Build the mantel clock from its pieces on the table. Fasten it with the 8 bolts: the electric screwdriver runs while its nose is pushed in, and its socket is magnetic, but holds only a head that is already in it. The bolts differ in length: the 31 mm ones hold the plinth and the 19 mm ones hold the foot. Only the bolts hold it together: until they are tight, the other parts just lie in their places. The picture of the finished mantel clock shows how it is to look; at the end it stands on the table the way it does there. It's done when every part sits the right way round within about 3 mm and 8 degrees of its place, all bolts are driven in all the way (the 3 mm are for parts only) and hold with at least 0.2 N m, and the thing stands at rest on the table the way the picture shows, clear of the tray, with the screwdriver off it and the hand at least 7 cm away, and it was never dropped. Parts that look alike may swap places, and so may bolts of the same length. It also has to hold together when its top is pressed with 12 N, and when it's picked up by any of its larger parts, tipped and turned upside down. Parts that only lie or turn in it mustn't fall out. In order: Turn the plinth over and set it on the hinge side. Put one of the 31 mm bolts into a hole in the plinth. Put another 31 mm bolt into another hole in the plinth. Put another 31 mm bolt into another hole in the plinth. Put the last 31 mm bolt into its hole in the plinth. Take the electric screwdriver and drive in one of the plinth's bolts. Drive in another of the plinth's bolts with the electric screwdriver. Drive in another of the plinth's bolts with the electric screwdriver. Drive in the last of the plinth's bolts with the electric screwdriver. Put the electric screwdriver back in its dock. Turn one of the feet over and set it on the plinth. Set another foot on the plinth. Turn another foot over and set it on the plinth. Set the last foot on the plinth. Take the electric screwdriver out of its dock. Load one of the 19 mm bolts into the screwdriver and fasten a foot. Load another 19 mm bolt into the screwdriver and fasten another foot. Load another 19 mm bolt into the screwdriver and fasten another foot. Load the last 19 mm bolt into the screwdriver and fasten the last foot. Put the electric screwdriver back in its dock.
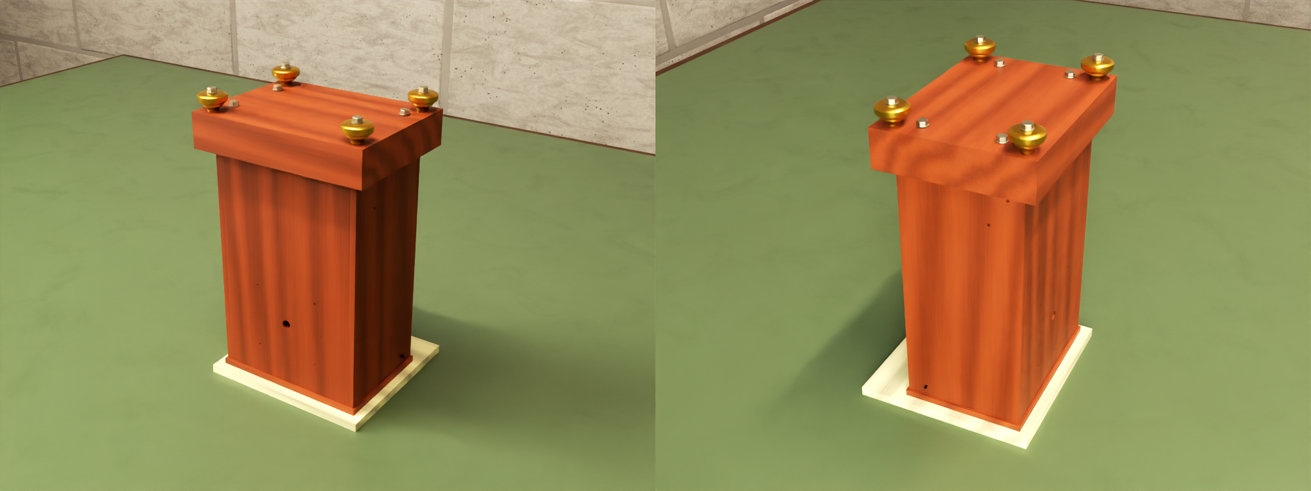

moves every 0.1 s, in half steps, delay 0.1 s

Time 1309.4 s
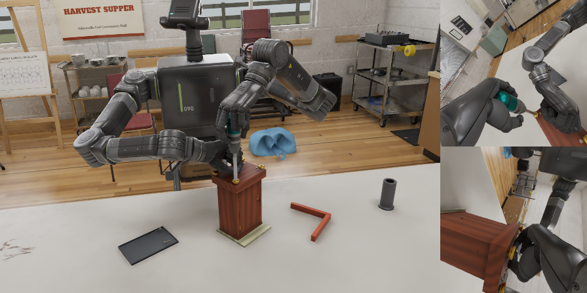C524 R512619466583550474530501595000t517539605i519556607m507544568r490541560l478540555e401605490 L506585451498600495579505561040t515480624i523426625m506426625r490460566l479461560e572584509

hold
hold
hold
L499498502t500501500i500499500m500499500
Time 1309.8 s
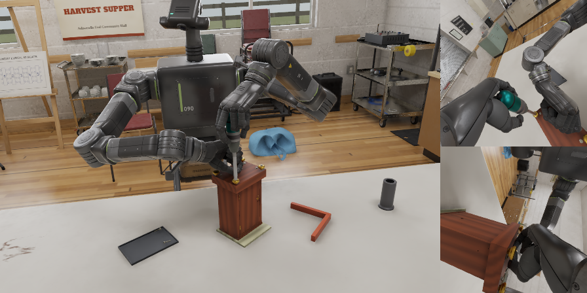C524 R512619466583550474530501595000t517539605i519556607m507544568r490541560l478540555e401605490 L506585451498600495579505561040t515480624i523426625m506426625r490460566l479461560e572584509

hold
Lt500499500i500501500m500501500
Lt500493499i500504499m500504499r500500499l500500499
Lt501486498i500507499m500507498r500500497l500500497
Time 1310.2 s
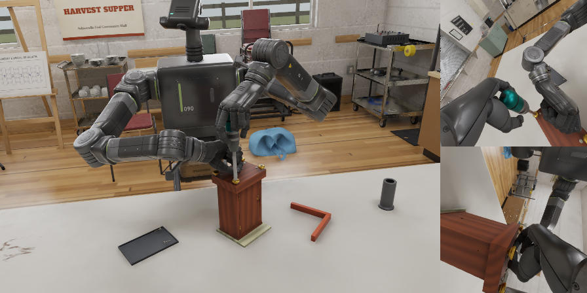C524 R512619466583550474530501595000t517539605i519556607m507544568r490541560l478540555e401605490 L506585451498600495579505561040t515480624i523426625m506426625r490460566l479461560e572584509

Lt501483497i499508499m500508498l501500497
Lt501485496i499507499m500507498r500500497
Lt501491498i499507499m500504499r500500497l501499498
Lt501487496i499512498m500505499l500500498
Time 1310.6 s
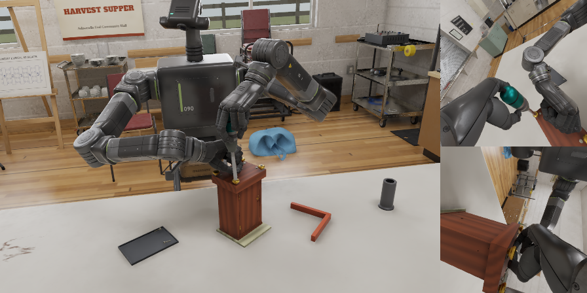C524 R512619466583550474530500595000t517539605i519556607m507544568r490541560l478540555e401605490 L506585451498600495579505561022t515469623i523429625m506435623r490460562l479461556e572584509

Lt502482494i499515496m500506498r500500497l500500498
Lt502478493i499518496m500508498r500500497l500500498
Lt503478492i498519495m500507498l500499498
Li497520495m499505499r500499498l500499498
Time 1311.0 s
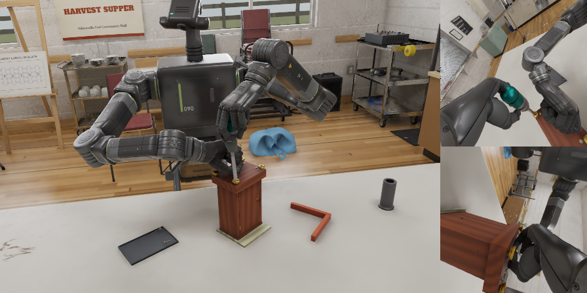C524 R512619466583550474530501595000t517539605i519556607m507544568r490541560l478540555e401605490 L506585451498600495579505561016t514466622i525429626m506442621r490460559l479460554e572584509

Lt505479492i497523493m499504499r500499498l500499498
Lt505478492i497524493
Lr500499499l500499499
Lm500502500l500499499
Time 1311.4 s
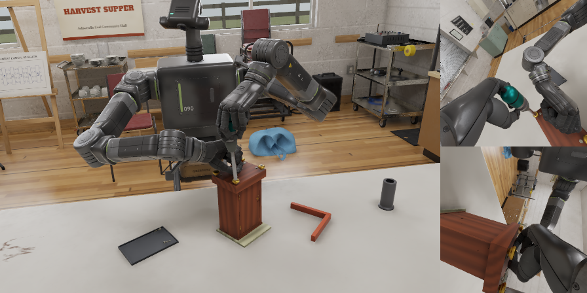C524 R512619466583550474530501595000t517539605i519556607m507544568r490541560l478540555e401605490 L506585451497600495579505561013t514466623i525429626m505447620r490459557l479459552e572584509

Lt506477491r499498499
Li496524493
Lt505481493i497521494
Lt502492498i499509498r500501500
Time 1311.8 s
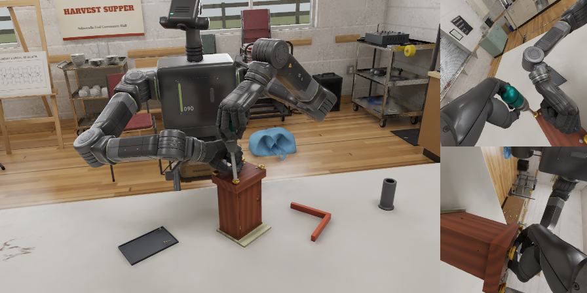C524 R512619466583550474530501595000t517539605i519556607m507544568r490541560l478540555e401605490 L506585451498600495579505561012t514466623i525429626m505448620r490458556l478458551e572584509

Lt500501500i501500500m500499500
Lt500501500i500499500m500498500
Lt500502500i499498500m500497500
Lt500502500i499498500m500497501
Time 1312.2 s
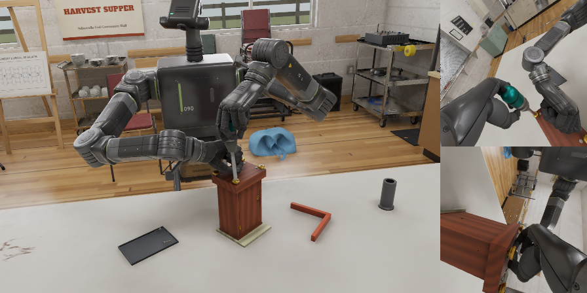C524 R512619466583550474530500595000t517539605i519556607m507544568r490541560l478540555e401605490 L506585451498600495579505561016t513468623i525427626m505446620r490459556l478458551e572584509

Lt500505500i500496500m500494501r500500501l500500501
Lt501507500i500498499m500489503r500500503l500501501
Lt501506501i499501499m501488503r500501503l501502505
Lt501504501i499504499m501491503r500501506l500501503
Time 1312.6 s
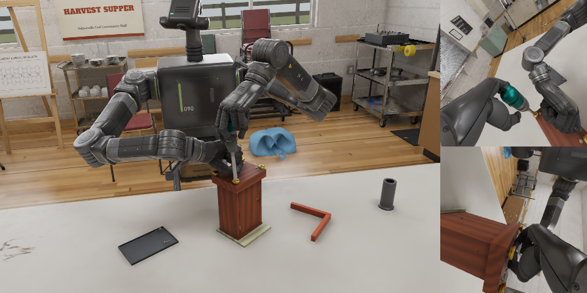C524 R512619466583550474530500595000t517539605i519556606m507544568r490541560l478540555e401605490 L506585451498600495579505561027t514473623i525424626m505438622r490459558l478459552e572584509

Lt501504501i499502500m501493502l501501505
Lt501504500m500495501l500501504
Lt501503500m500496501r500500502l501501504
Lt500507500i500495500m500492501r500500502l500500502
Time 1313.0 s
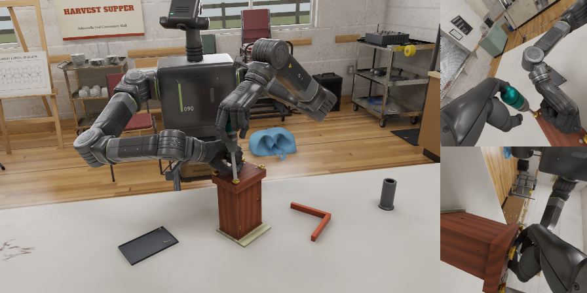C524 R512619466583550474530501595000t517539605i519556607m507544568r490541560l478540555e401605490 L506585451498600495579505561036t515478624i524427625m506429625r490460563l478461558e572584509

Lt500507500i500494500m500492500r500500502
Lm500494500r500500502
hold
hold
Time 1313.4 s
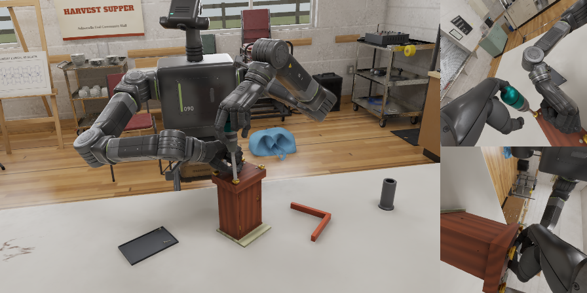C524 R512619466583550474530501595000t517539605i519556606m507544568r490541560l478540555e401605490 L506585451498600495579505561049t515485624i524421625m506421625r490460566l478461559e572584509

hold
hold
hold
hold
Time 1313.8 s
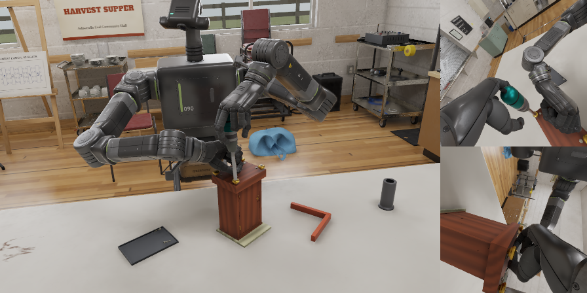C524 R512619466583550474530501595000t517539605i519556606m507544568r490541560l478540555e401605490 L506585451498600495579505561050t515486624i524421625m506421625r490460566l478461559e572584509

hold
hold
hold
hold
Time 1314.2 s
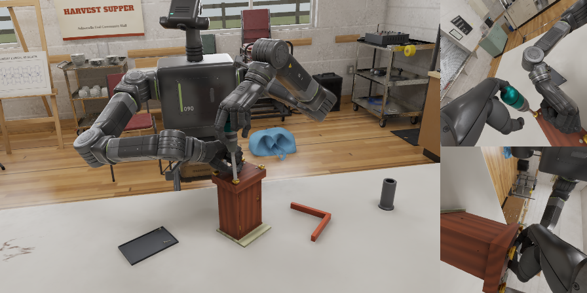C524 R512619466583550474530501595000t517539605i519556606m507544568r490541560l478540555e401605490 L506585451498600495579505561050t515486624i524421625m506421625r490460566l478461559e572584509

hold
hold
hold
hold
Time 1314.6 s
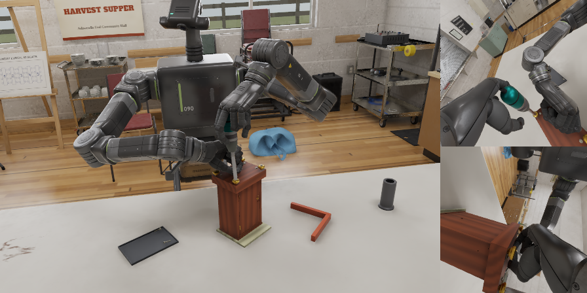C524 R511619466583550474530501595000t517539605i519556606m507544568r490541560l478540555e401605490 L506585451498600495579505561050t515486624i524421625m506421625r490460566l478461559e572584509

hold
hold
hold
hold
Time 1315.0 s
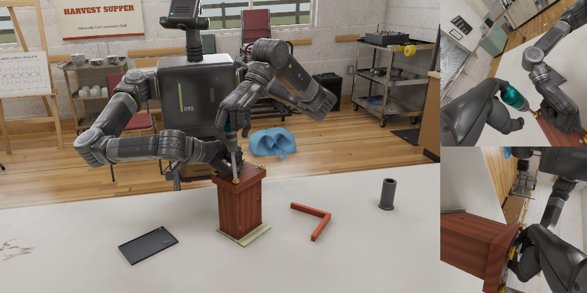C524 R511619466583550474530501595000t517539605i519556606m507544568r490541560l478540555e401605490 L506585451498600495579505561050t515486624i524421625m506421625r490460566l478461559e572584509

hold
hold
L498498504498500499500
L495498509495500497500
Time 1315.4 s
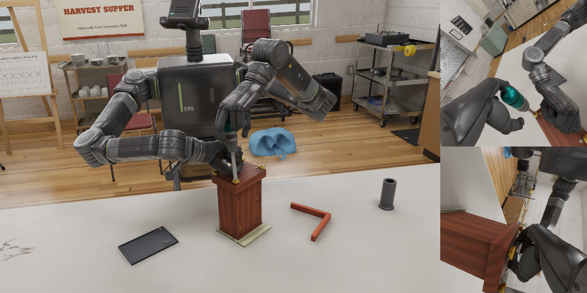C524 R511619466583550474530500595000t517539605i519556606m507544568r490541560l478540555e401605490 L506585451498600494579505561050t515486624i524421625m506421625r490460566l478461559e572584509

L491498513491500495500
L491498513490500493500
L491498513490500493500
L491498513489500495500
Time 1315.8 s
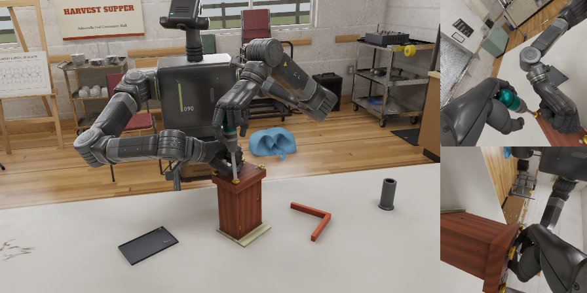C524 R511619466583550474530501595000t517539605i519556606m507544568r490541560l478540555e401605490 L505585453502599488580506560050t515486624i524421625m506421625r490460566l478461559e573584510

L494498512493500496500
L496498507
hold
hold
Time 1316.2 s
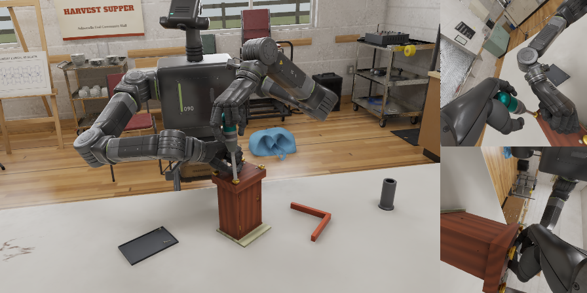C524 R512619466583550474530501595000t517539605i519556606m507544568r490541560l478540555e401605490 L504585455504599484580506560050t515486624i524421625m506421625r490460566l478461559e574584510

hold
hold
hold
hold
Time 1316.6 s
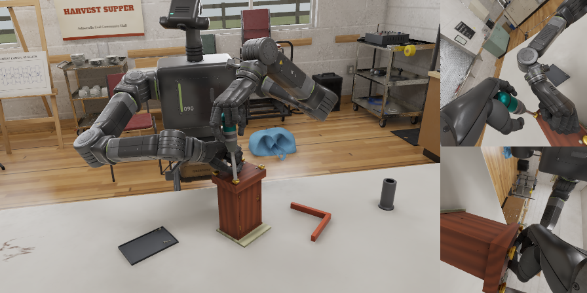C524 R511619466583550474530501595000t517539605i519556606m507544568r490541560l478540555e401605490 L504585455504599485580506560050t515486624i524421625m506421625r490460566l478461559e574584510

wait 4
Lt500498500i500501500m500501500
hold
Lt501490499i500504499m500504499r500500499
Lt501482497i499509499m500508498r500500497l500500497
Lt502477495i499512498m500511497l501500497
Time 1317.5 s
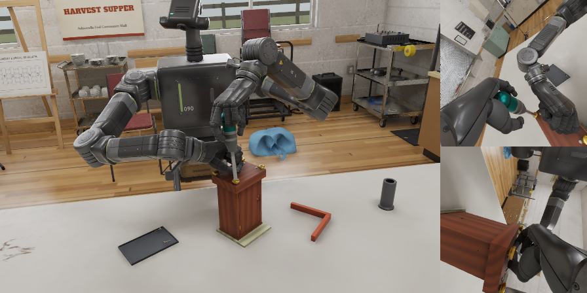C524 R511619466583550474530501595000t517539605i519556606m507544568r490541560l478540555e401605490 L504585455504599485580506560045t515482624i524422625m506422625r490460566l478461559e574584510

Lt500505501i500500501m500500501r500500499l501500500
Lt499508502r500500502l500500503
Lt499502501i500500501m500499501l500500502
Lt500493499i500504499m500503499r500499499l500500499
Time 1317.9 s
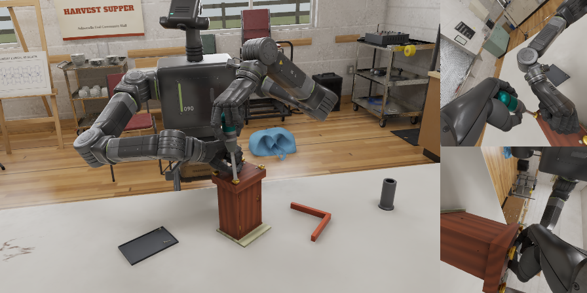C524 R511619466583550474530501595000t517539605i519556606m507544568r490541560l478540555e401605490 L504585455504599485580506560036t515477624i523426625m506426625r490460564l479461558e574584510

Lt500501500i500501500m500502500r500500499l501500500
Lt500504501r500500501l500500501
Lt500506501i500499500
Lt500502500
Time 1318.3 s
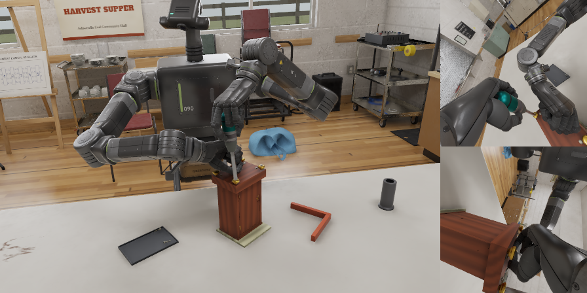C524 R511619466583550474530500595000t517539605i519556606m507544568r490541560l478540555e401605490 L504585455504599485580506560034t515477624i524427625m506427625r490460565l479461559e574584510

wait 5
Lt500498500i500503500m500503500
Lt500495500i500502500m500502500l500500499
Lt501486497i500506499m500506498r500500497l500500498
Lt502479495i499510498m500510497l501500497
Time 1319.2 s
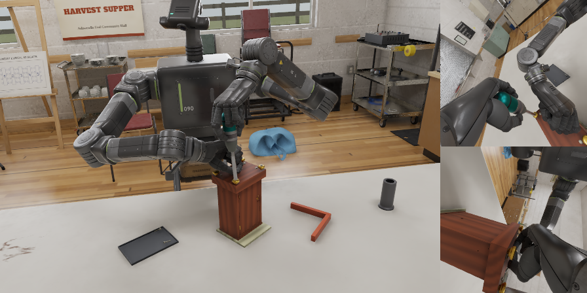C524 R511619466583550474530501595000t517539605i519556606m507544568r490541560l478540555e401605490 L504585455504599485580506560033t515477624i523429625m506429625r490460566l479461560e574584510

Lt503474491i499513497m500514495r500500497
Li498513497r500500497l501499498
Lt502474491i498514496m499514495r500500497l500500498
Ll500500498
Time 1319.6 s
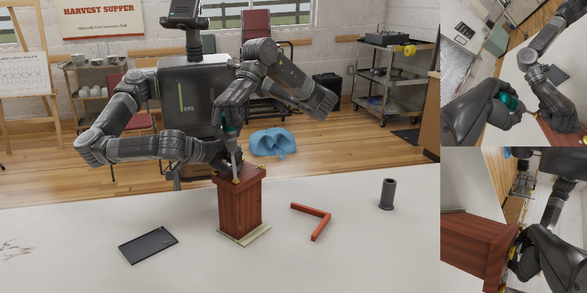C524 R511619466583550474530500595000t517539605i519556606m507544568r490541560l478540555e401605490 L504585455504599485580506560027t516472623i524431625m506430625r490460561l479460556e574584510

Lr500500497l500500498
Ll500499498
Lr500499497l500499498
Ll500499498
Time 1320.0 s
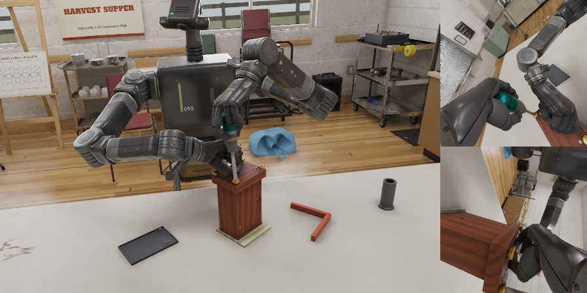C524 R511619466583550474530501595000t517539605i519556606m507544568r490541560l478540555e401605490 L504585455504599485580506560026t515473624i523432625m506431624r490460559l479460553e574584510

Ll500499498
Lr500499499
hold
Lr499499499
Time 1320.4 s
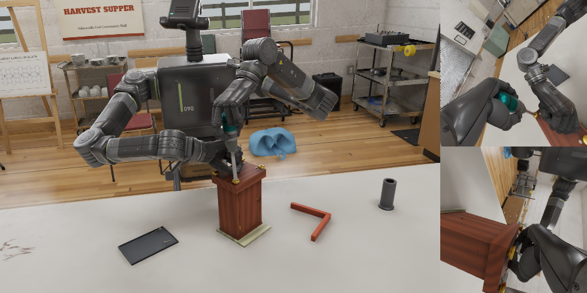C524 R511619466583550474530501595000t517539605i519556606m507544568r490541560l478540555e401605490 L504585455504599485580506560026t515473624i523432625m506431624r490458557l478458551e574584510

Lr499499499
hold
Lr500499499
hold
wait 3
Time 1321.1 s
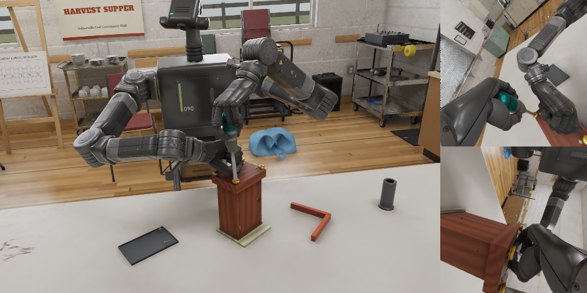C524 R511619466583550474530501595000t517539605i519556606m507544568r490541560l478540555e401605490 L504585455504599485580506560026t515473624i523432625m506431624r490457556l478458551e574584510

hold
L500498500
L501498498502500501500
L502498496504500502500
L503498495505500503500
L504498493506500505500
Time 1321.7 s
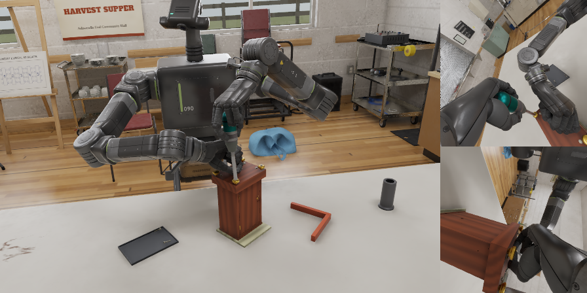C524 R511619466583550474530501595000t517539605i519556606m507544568r490541560l478540555e401605490 L504585454503599487580506560026t515473624i523432625m506431624r490457556l478458551e573584510

L505498489508500506500
L505498489511500505500t502474491
L505496489509500505500
L505496494506500505500
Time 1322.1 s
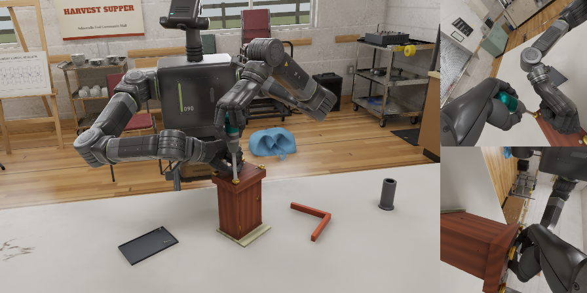C524 R511619466583550474530501595000t517539605i519556606m507544568r490541560l478540555e401605490 L505585452499600494579505561026t515473624i523432625m506431624r490457556l478458551e572584509

L505498496504500505500
L502498496504500502500
hold
hold
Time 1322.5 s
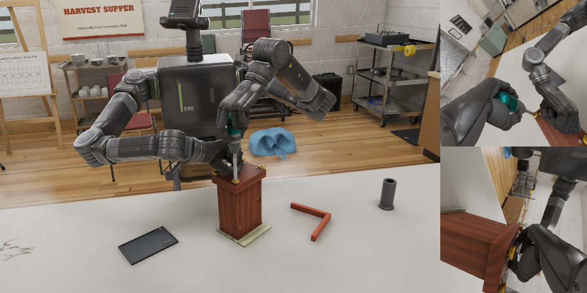C524 R511619466583550474530501595000t517539605i519556606m507544568r490541560l478540555e401605490 L506585451497600497579504561026t515473624i523432625m506431625r490457556l478458551e571584509

hold
hold
hold
hold
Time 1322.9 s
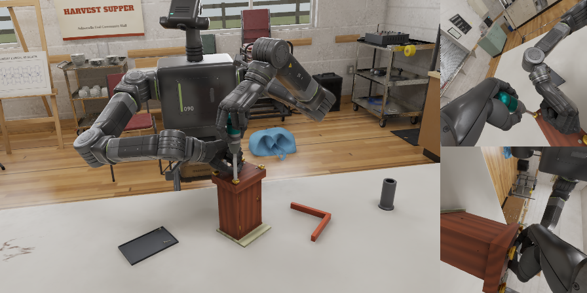C524 R511619466583550474530501595000t517539605i519556606m507544568r490541560l478540555e401605490 L506585451497600497579504561026t515473624i523432625m506431625r490457556l478458551e571584509

hold
hold
hold
hold
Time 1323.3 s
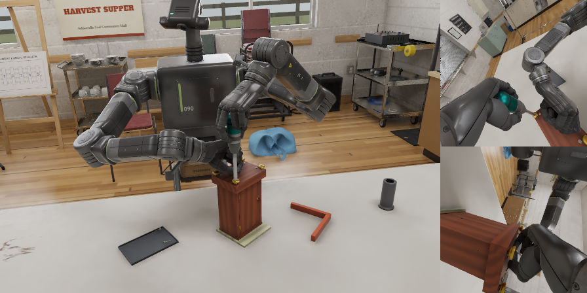C524 R511619466583550474530501595000t517539605i519556606m507544568r490541560l478540555e401605490 L506585451497600497579504561026t515473624i523432625m506431625r490457556l478458551e572584509

hold
hold
hold
hold
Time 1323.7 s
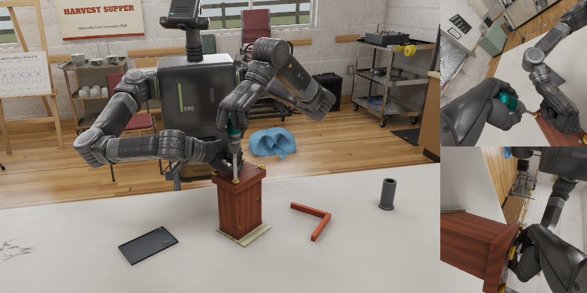C524 R511619466583550474530501595000t517539605i519556606m507544568r490541560l478540555e401605490 L506585451497600497579504561026t515473624i523432625m506431625r490457556l478458551e572584509

hold
hold
hold
Lm500513496
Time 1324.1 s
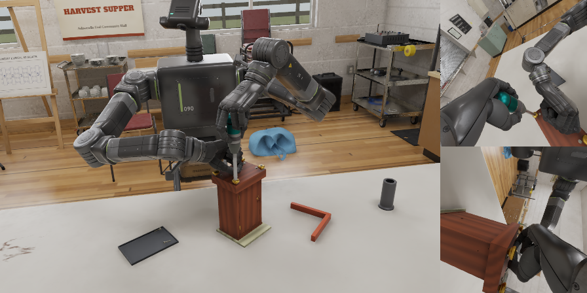C524 R511619466583550474530501595000t517539605i519556606m507544568r490541560l478540555e401605490 L506585451497600497579504561026t515473624i523432625m506431625r490457556l478458551e572584509

hold
hold
Lm500514495
hold
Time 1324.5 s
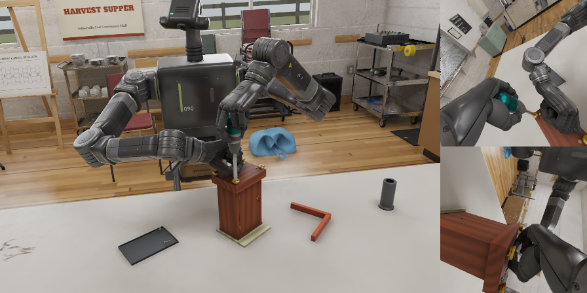C524 R511619466583550474530501595000t517539605i519556606m507544568r490541560l478540555e401605490 L506585451497600497579504561026t515473624i523432625m506431625r490457556l478458551e572584509

hold
hold
hold
hold
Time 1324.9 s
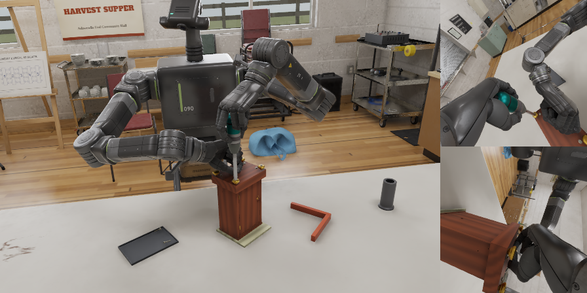C524 R511619466583550474530501595000t517539605i519556606m507544568r490541560l478540555e401605490 L506585451497600497579504561026t515473624i523432625m506431625r490457556l478458551e572584509

hold
hold
hold
hold
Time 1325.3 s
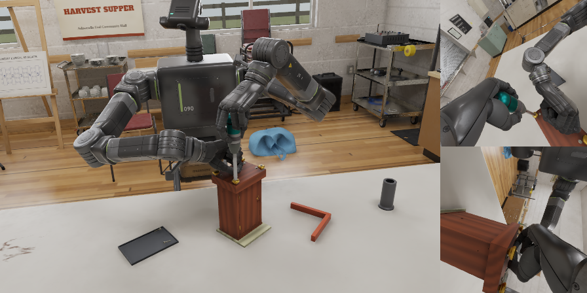C524 R511619466583550474530501595000t517539605i519556606m507544568r490541560l478540555e401605490 L506585451497600497579504561026t515473624i523432625m506431625r490457556l478458551e572584509

hold
hold
hold
hold
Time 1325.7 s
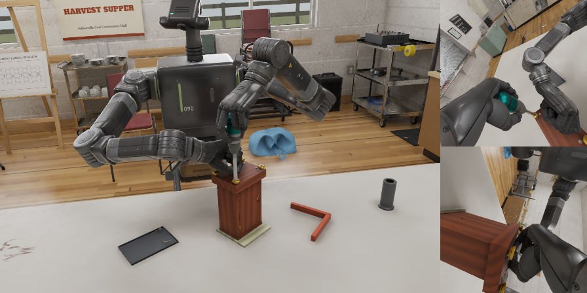C524 R511619466583550474530501595000t517539605i519556606m507544568r490541560l478540555e401605490 L506585451497600497579504561026t515473624i523432625m506431625r490457556l478458551e572584509

hold
hold
hold
hold
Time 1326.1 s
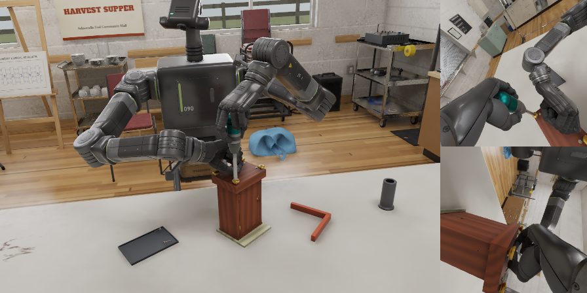C524 R511619466583550474530501595000t517539605i519556606m507544568r490541560l478540555e401605490 L506585451497600497579504561026t515473624i523432625m506431625r490457556l478458551e572584509

hold
hold
hold
Lt503474491
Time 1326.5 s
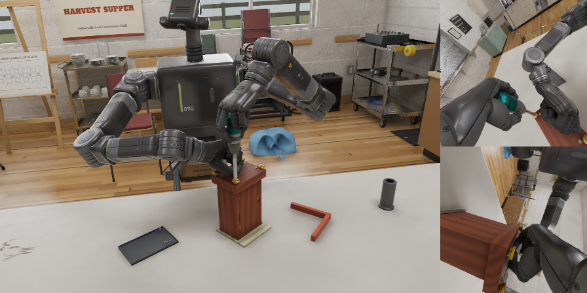C524 R511619466583550474530501595000t517539605i519556606m507544568r490541560l478540555e401605490 L506585451497600497579504561026t515473624i523432625m506431625r490457556l478458551e572584509

hold
hold
hold
hold
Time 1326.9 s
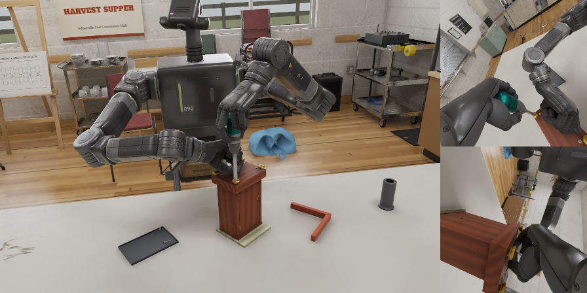C524 R511619466583550474530501595000t517539605i519556606m507544568r490541560l478540555e401605490 L506585451497600497579504561026t515473624i523432625m506431625r490457556l478458551e572584509

hold
hold
hold
hold
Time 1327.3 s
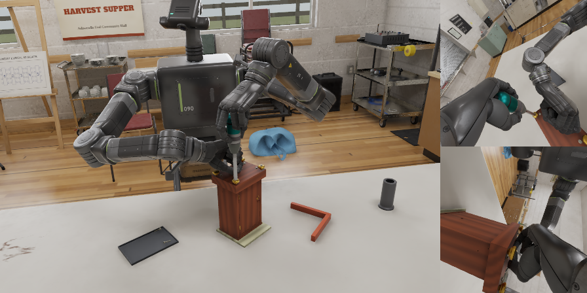C524 R511619466583550474530501595000t517539605i519556606m507544568r490541560l478540555e401605490 L506585451497600497579504561026t515473624i523432625m506431625r490457556l478458551e572584509

hold
hold
hold
hold
